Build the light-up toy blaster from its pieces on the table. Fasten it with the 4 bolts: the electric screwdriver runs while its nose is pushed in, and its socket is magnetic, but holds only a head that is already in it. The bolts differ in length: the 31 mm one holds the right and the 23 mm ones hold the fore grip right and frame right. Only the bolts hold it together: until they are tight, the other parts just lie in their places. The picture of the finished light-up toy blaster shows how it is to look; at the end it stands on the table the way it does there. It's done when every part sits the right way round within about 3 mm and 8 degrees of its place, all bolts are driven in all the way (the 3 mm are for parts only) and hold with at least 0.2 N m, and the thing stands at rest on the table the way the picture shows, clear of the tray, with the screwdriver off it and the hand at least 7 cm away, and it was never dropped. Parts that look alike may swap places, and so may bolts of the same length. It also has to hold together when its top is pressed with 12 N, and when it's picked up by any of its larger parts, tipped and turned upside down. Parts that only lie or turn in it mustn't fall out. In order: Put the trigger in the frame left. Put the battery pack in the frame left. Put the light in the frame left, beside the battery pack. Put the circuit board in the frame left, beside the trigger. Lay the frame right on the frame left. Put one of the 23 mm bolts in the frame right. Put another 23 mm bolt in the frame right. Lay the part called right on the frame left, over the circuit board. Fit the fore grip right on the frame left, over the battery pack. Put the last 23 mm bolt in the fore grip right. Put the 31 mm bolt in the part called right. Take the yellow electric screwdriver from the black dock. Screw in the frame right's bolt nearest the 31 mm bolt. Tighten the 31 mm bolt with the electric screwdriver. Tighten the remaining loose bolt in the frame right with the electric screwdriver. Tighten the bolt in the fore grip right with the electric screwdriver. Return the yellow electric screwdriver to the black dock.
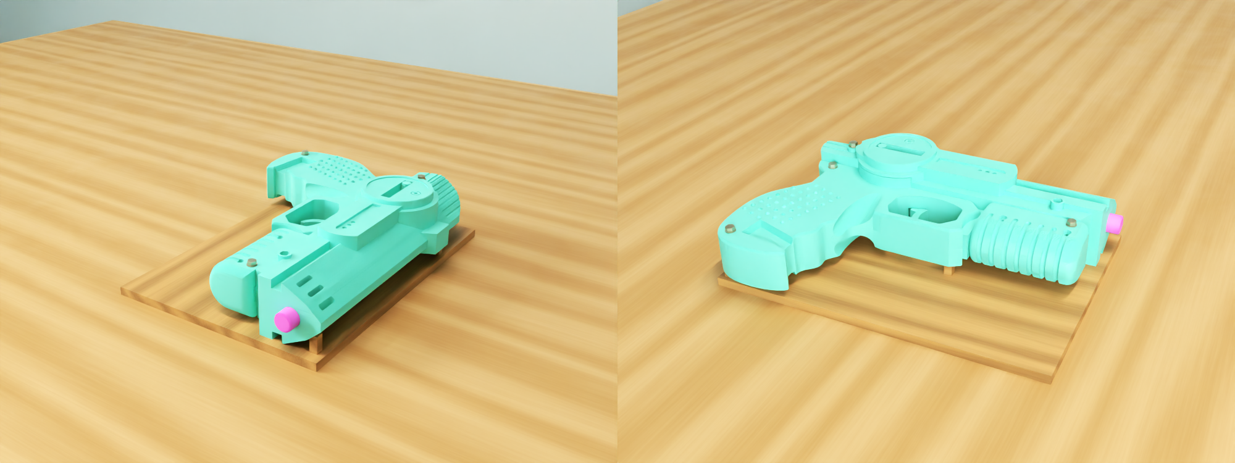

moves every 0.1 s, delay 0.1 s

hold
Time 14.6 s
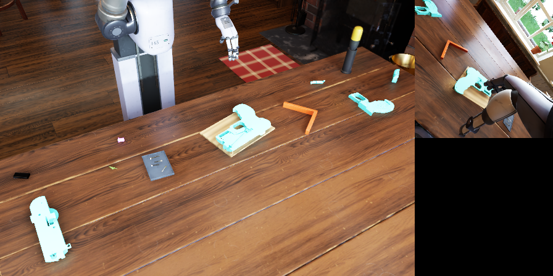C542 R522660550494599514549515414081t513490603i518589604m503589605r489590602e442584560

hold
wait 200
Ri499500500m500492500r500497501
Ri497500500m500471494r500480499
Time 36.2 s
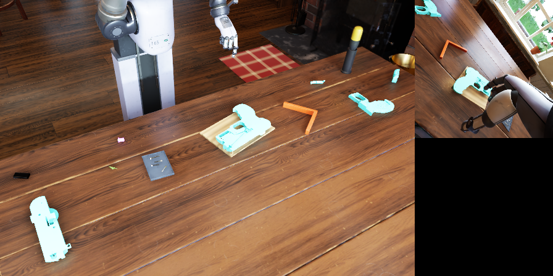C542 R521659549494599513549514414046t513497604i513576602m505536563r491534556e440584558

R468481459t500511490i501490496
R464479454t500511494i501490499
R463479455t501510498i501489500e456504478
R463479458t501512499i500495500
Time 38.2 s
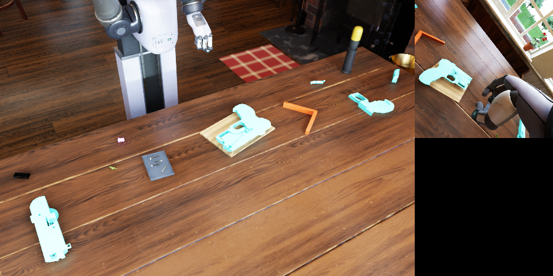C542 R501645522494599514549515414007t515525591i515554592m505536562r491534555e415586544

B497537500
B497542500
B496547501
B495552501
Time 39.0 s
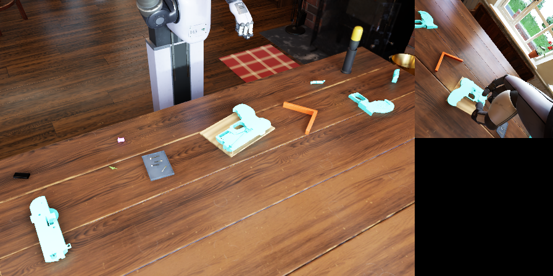C542 R536645546494599514550515414007t515525591i515554592m505536562r491534555e449586566

B494570501
B494571501
B494572501
B493574501
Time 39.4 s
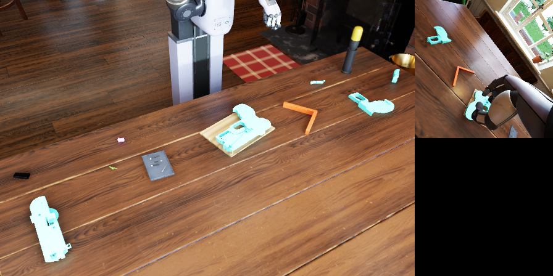C542 R561645563494599513550515415007t515525591i515554592m505536562r491534555e474586582

B493574501
B493573501
B494572501
B494571501
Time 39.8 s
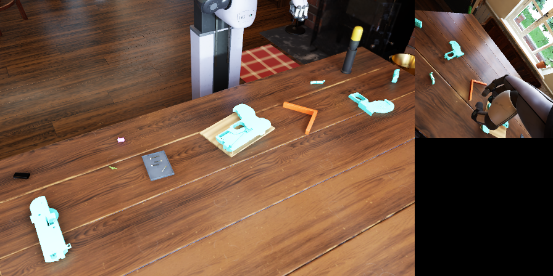C542 R588645581494599513550515415007t515525591i515554592m505536562r491534555e500586600

B494569500
B494566500
B495563501
B495560501
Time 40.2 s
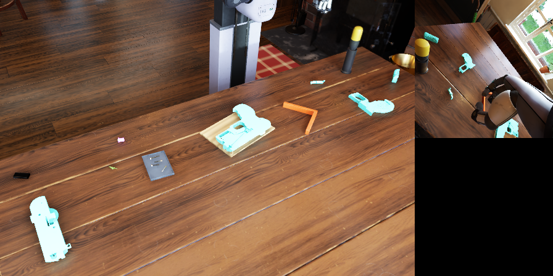C542 R613645598494599513550515415007t515525591i515554592m505536562r491534555e525586617

B495556501
B495551501
B496546501
B497540500
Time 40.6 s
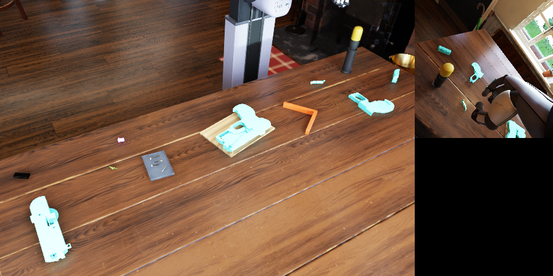C542 R632645612494599513551515415007t515525591i515554592m505536562r491534555e545586631

B497535500
B497529501
B498523501
B499517500
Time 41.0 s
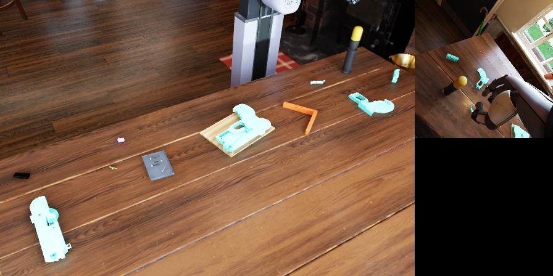C542 R644645620494599513551515415007t515525591i515554592m505536562r491534555e558586640

B499511500
hold
hold
hold
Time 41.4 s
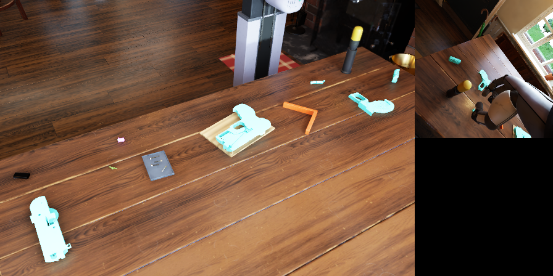C542 R648645622494599513551515415007t515525591i515554592m505536562r491534555e563586643

hold
hold
hold
hold
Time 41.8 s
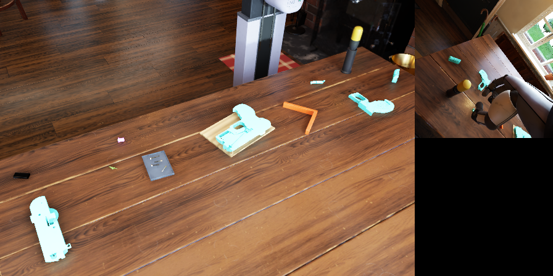C542 R647645622494599513551515415007t515525591i515554592m505536562r491534555e562586643

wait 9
R496504496500502500500e497503496
R490511490499505500500e492507490
R482522482498509500500
R477531477497512500500e488506491
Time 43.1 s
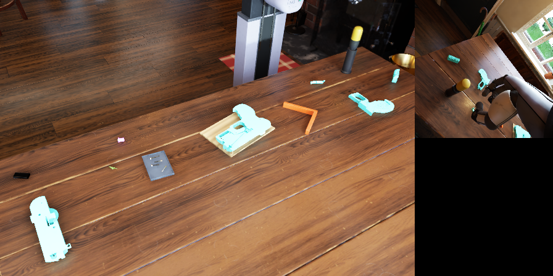C542 R646647620494599513549514414007t515525591i515554592m505536562r491534555e561587641

R472539475496514500500
R468545475496515500500
R466548474496515500500
R465549474496516500500e497505494
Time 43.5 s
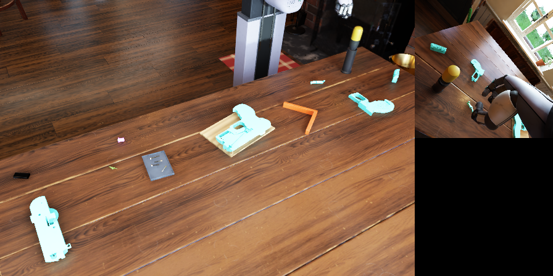C542 R636660611496599510534511407007t515525591i515554592m505536562r491534555e558589639

R465549473495516500500
R465550473495516500500
R466550475495515501500e509509486
R467550476495515501500
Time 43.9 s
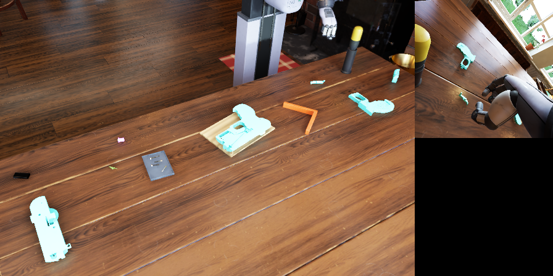C542 R624678601498600506516506401007t515525591i515554592m505536562r491534555e558591636

R470548477496515500500
R473546479496514500500
R479540483497511500500
R484535488497508500500
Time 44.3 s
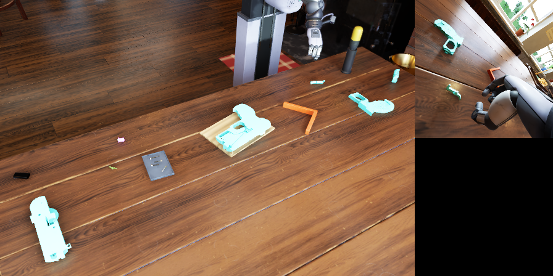C542 R612695592499600501497501400007t515525591i515554592m505536562r491534555e562596630

R490528493498505500500
R495523497
R499514499
R501507501
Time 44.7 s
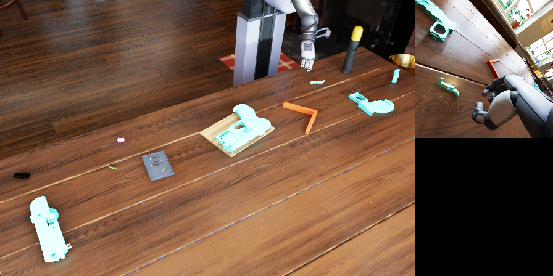C542 R608707588499600499490499401007t515525591i515554592m505536562r491534555e565602624

hold
hold
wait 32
R500497500
R500491500
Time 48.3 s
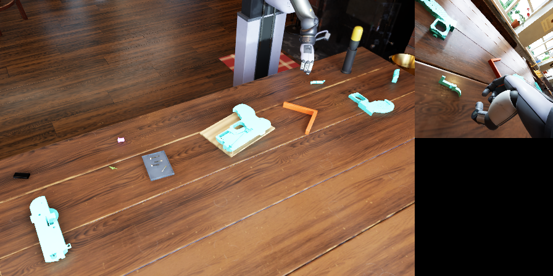C542 R608708588499600499490499401007t515525591i515554592m505536562r491534555e566603623

R500484499
R500480500e490490509
R500481501
R501487501
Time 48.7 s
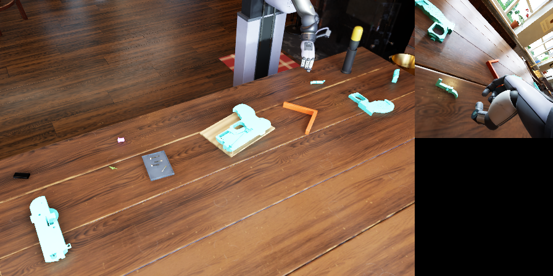C542 R608704588499600499490499401007t515525591i515554592m505536562r491534555e564601625

hold
hold
hold
hold
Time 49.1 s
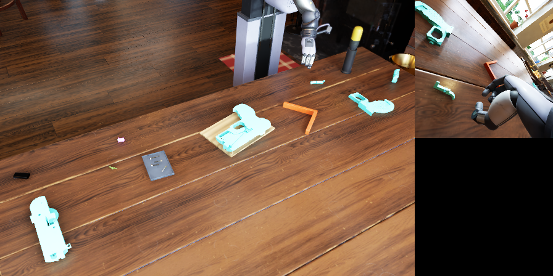C542 R608701588499600499490499401007t515525591i515554592m505536562r491534555e563599626

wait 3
B505495500
B515487500
B526477500
B535469500
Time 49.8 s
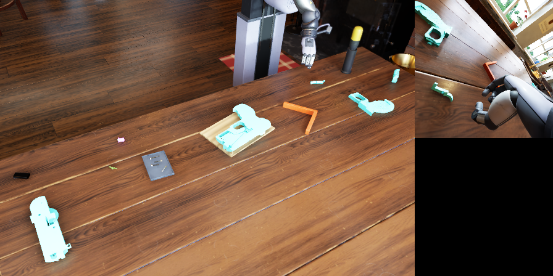C542 R607700586499600498490498401007t515525591i515554592m505536562r491534555e562599623

B541464500
B544461500
B544461500
B540465500
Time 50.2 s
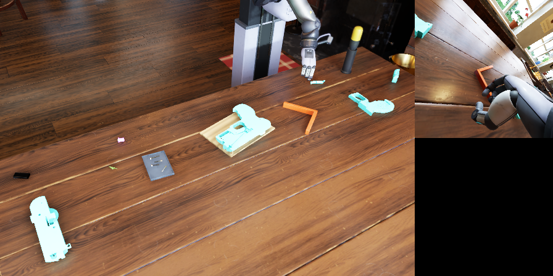C542 R602701563499600499490499401007t515525591i515554592m505536562r491534555e557599601

B533471500
B524479500
B514488500
hold
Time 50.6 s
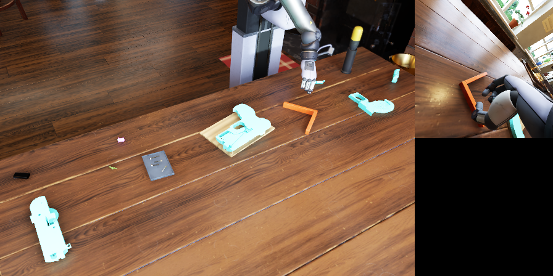C542 R599701543499600499490499401007t515525591i515554592m505536562r491534555e554599582

hold
hold
hold
hold
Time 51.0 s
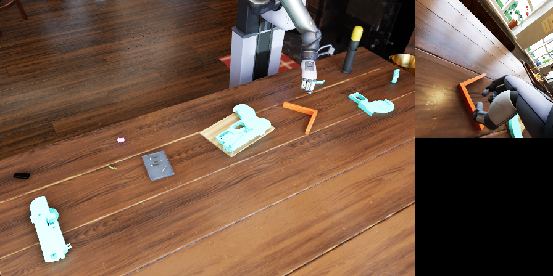C542 R598701543499600499490498401007t515525591i515554592m505536562r491534555e553599580

hold
hold
hold
hold
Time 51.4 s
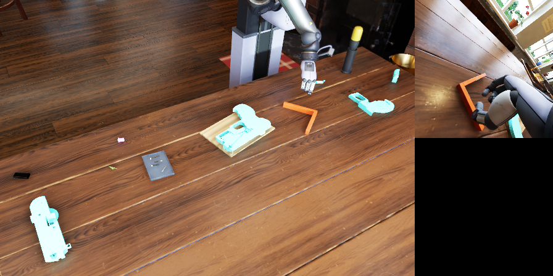C542 R598701542499600499490499401007t515525591i515554592m505536562r491534555e553599580

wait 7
R502499501500498500500
R503499502501494501500
R506499504502490502500
R509499505502486503500
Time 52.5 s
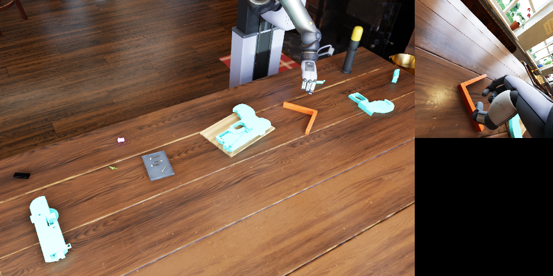C542 R599701542498600499494499400007t515525591i515554592m505536562r491534555e553599580

R511498506503483503500
R512497506503480503500
R512497506503479503500
R512497506503478503500
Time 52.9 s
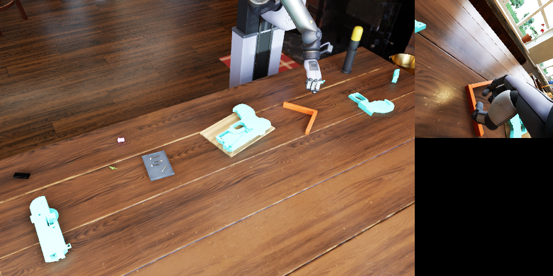C542 R602701545494600502515503401007t515525591i515554592m505536562r491534555e553598581

R512498507503478504500
R512498507503478504500
R511498507502478503500
R510497507502479503500
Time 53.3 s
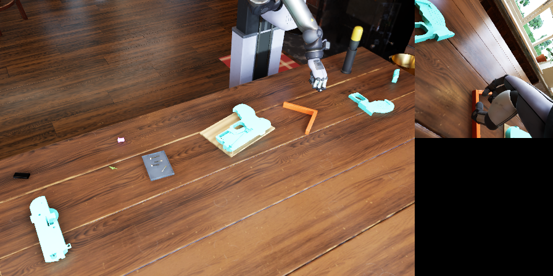C542 R606700547488599503541508409007t515525591i515554592m505536562r491534555e553597582

R509498507501479502500
R509498507501478502500
R509499507501478502500
R509499507501478502500e503498502
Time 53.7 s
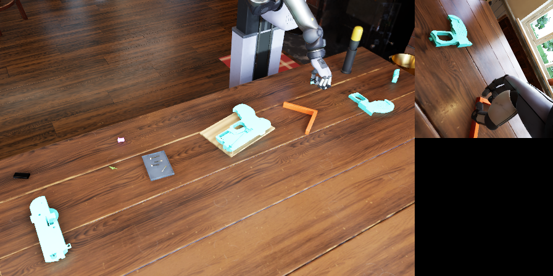C542 R609700549485599501564511424007t515525591i515554592m505536562r491534555e554596583

R509499508500478502500
R508499508500478502500
R507499508500478501500
R507499508499478501500e505498503
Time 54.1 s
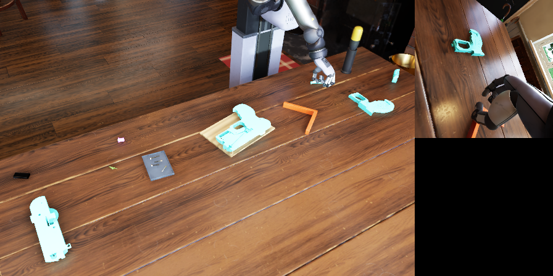C542 R612699552482598497582513444007t515525591i515554592m505536562r491534555e555595584

R507500509499478501500e498501498
R507500509499478501500
R507500509499478500500
R507500508498477500500
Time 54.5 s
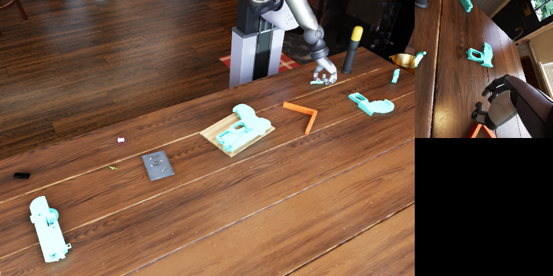C542 R615699555483598491594514467007t515525591i515554592m505536562r491534555e556595584

R506500508498477499500
R506500509498478499500
R506500509498478499500
R506500510498478499500
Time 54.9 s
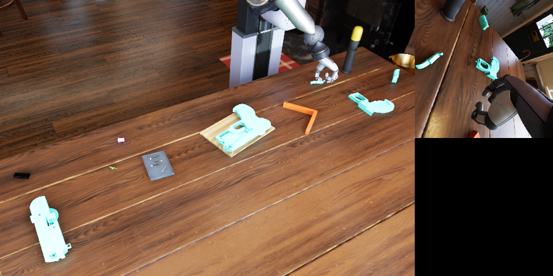C542 R617700557487598485599512494007t515525591i515554592m505536562r491534555e546602578

R505500510498478498500
R504500509498478498500
R504500509497478497500
R505500509497478497500
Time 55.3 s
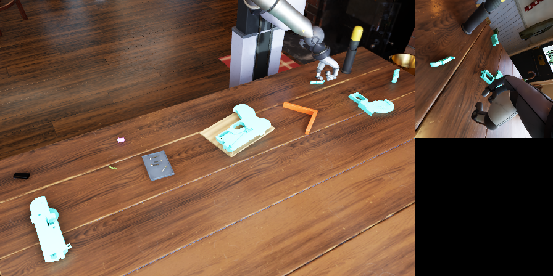C542 R619700560494598480597510520007t515525591i515554592m505536562r491534555e539611574

R505500510497478497500
R504500510497478497500
R503501510497478496500
R503500510497478495500
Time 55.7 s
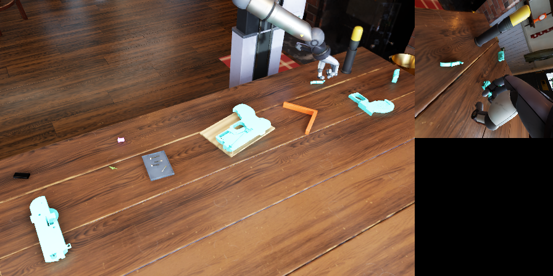C542 R620700563504597476589508545007t515525591i515554592m505536562r491534555e535619571

R504500511498478495500
R504500511498479495500
R503501511498479494500
R502501510497479493500
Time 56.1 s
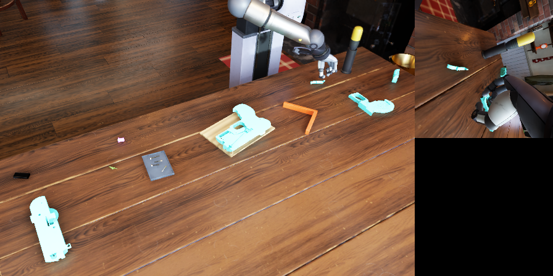C542 R622700567516596476574505567007t515525591i515554592m505536562r491534555e532626569

R502501510497479493500
R502501511497479493500
R502501511498479493500
R501501512498479492500
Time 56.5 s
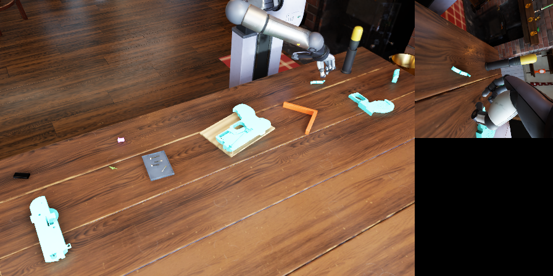C542 R623701571530593478554502584007t515525591i515554592m505536562r491534555e530632568

R501501512498479492500
R500500512498480491500
R500500511498480491500
R499500511499480490500
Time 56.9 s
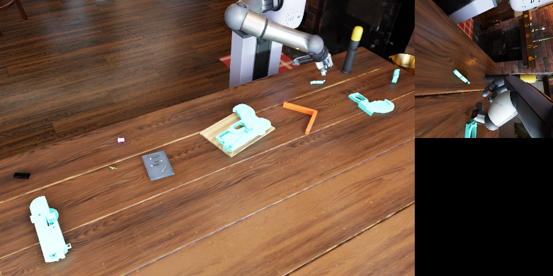C542 R623701575544588486531500595007t515525591i515554592m505536562r491534555e529637568

R499500512499480490500
R499500513499481490500
R499500513499481489500
R499500512500481489500
